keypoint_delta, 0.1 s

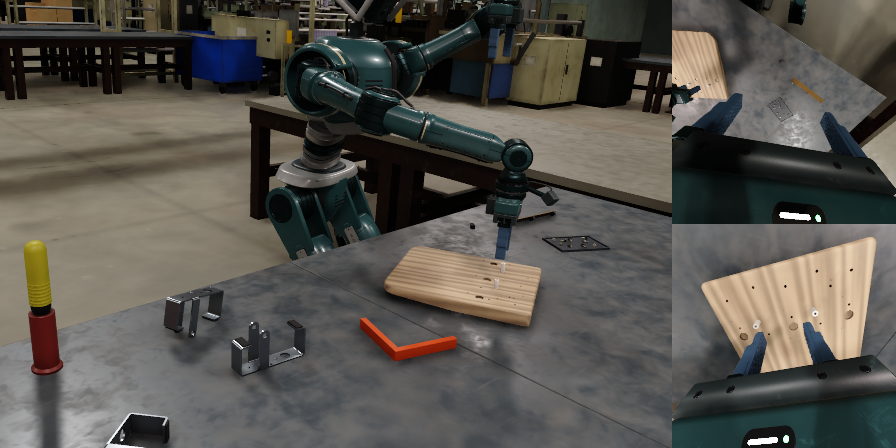R 389 490 1307, 0 100 -1, -36 0 -93, 52. L 437 106 1749, 0 100 0, 52 0 85, 110. Base. Camera 1353, 2 33 94, 100 -5 0

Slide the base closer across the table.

R501504499499500500499500500 L500500500 B500500500
